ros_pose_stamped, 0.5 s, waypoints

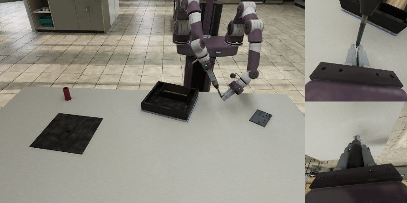R 434 -10 236, 11 48 -87, -99 6 -9, 35. L 450 79 101, 17 -69 -71, -98 -8 -17, 10. Base. Camera 1650 -311 877, -82 -4 -56, -6 100 0
right_pose: {position: {x: 0.4341, y: -0.0104, z: 0.2365}, orientation: {x: -0.671, y: 0.696, z: 0.142, w: 0.214}}
right_gripper: {position: 0.0348}
left_pose: {position: {x: 0.4505, y: 0.0788, z: 0.1009}, orientation: {x: 0.657, y: -0.650, z: 0.327, w: 0.198}}
left_gripper: {position: 0.0097}
base: {forward: 0.0000, left: 0.0000, turn_left: 0.000}

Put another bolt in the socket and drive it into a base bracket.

right_pose: {position: {x: 0.4339, y: -0.0122, z: 0.2415}, orientation: {x: -0.671, y: 0.695, z: 0.143, w: 0.214}}
right_gripper: {position: 0.0249}
left_pose: {position: {x: 0.4532, y: 0.1009, z: 0.1019}, orientation: {x: 0.681, y: -0.634, z: 0.309, w: 0.198}}
left_gripper: {position: 0.0098}
base: {forward: -0.0001, left: 0.0001, turn_left: 0.000}
